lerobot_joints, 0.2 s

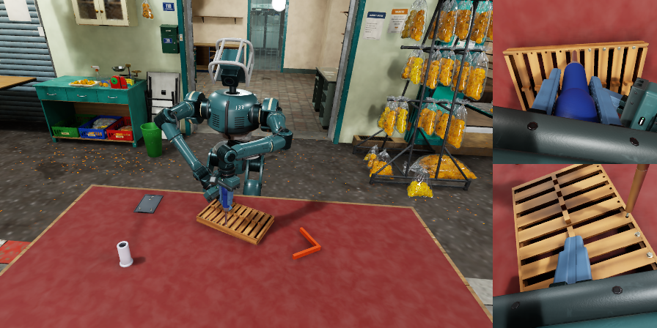R joints 98 4 -140 89 -45 -14 -25, 495 110 823, 32 74 -59, 92 -40 0, 0. L joints 89 19 -86 61 -92 91 10, 588 123 933, 1 -1 -100, -53 -85 0, 36. Torso joints 361. Base. Camera 1544 399 1625, -87 -18 -47, -22 98 3
{"right_j1.pos": 98.4, "right_j2.pos": 3.6, "right_j3.pos": -139.8, "right_j4.pos": 89.4, "right_j5.pos": -44.7, "right_j6.pos": -14.3, "right_j7.pos": -25.3, "right_grip.pos": 0, "left_j1.pos": 88.7, "left_j2.pos": 19.0, "left_j3.pos": -86.5, "left_j4.pos": 61.3, "left_j5.pos": -92.5, "left_j6.pos": 91.2, "left_j7.pos": 10.3, "left_grip.pos": 32, "t1.pos": 361.3, "forward.pos": 0.0, "left.pos": 0.0, "turn_left.pos": 0.0}

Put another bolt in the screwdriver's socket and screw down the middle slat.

{"right_j1.pos": 98.5, "right_j2.pos": 3.6, "right_j3.pos": -139.9, "right_j4.pos": 89.4, "right_j5.pos": -44.6, "right_j6.pos": -14.4, "right_j7.pos": -25.4, "right_grip.pos": 0, "left_j1.pos": 88.6, "left_j2.pos": 19.2, "left_j3.pos": -86.5, "left_j4.pos": 61.7, "left_j5.pos": -92.6, "left_j6.pos": 91.0, "left_j7.pos": 10.5, "left_grip.pos": 0, "t1.pos": 361.4, "forward.pos": 0.0, "left.pos": 0.0, "turn_left.pos": 0.0}
